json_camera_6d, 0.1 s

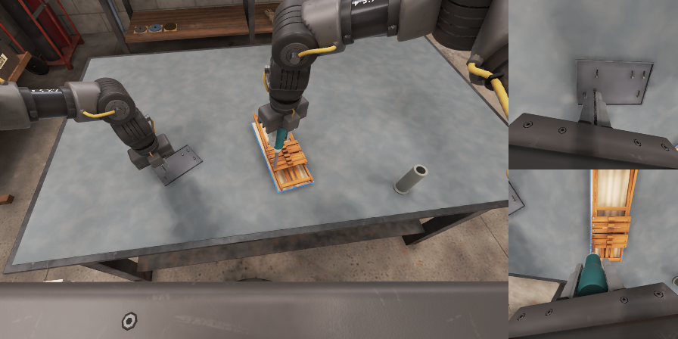R 67 -83 637, 0 52 85, 86 -43 26, 35. L -289 -5 764, 5 48 88, 86 -47 21, 2. Base. Head 0 58. Camera 684, 0 -53 -85
{"right": {"position": [0.067, -0.083, 0.637], "rotation": [-0.503, -0.739, 0.448, 0.865, -0.428, 0.264], "gripper": 0.035}, "left": {"position": [-0.289, -0.005, 0.764], "rotation": [-0.511, -0.741, 0.436, 0.858, -0.470, 0.207], "gripper": 0.002}, "base": [0.000, 0.000, 0.000], "head": [-0.002, 1.012]}

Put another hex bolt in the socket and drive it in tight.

{"right": {"position": [0.067, -0.082, 0.639], "rotation": [-0.502, -0.740, 0.448, 0.865, -0.427, 0.265], "gripper": 0.000}, "left": {"position": [-0.244, -0.010, 0.746], "rotation": [-0.324, -0.867, 0.380, 0.925, -0.375, -0.068], "gripper": 0.000}, "base": [0.000, 0.000, 0.000], "head": [-0.002, 1.013]}
